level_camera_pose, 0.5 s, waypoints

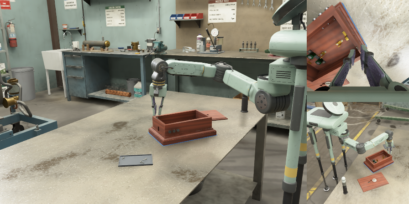R 5 462 1469, -7 99 10, -98 -9 16, 14. Base. Camera 1359, -1 27 96, 100 3 0
R501616617493599510402491516014 B500500500

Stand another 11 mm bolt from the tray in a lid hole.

R501616616482591537443460571014
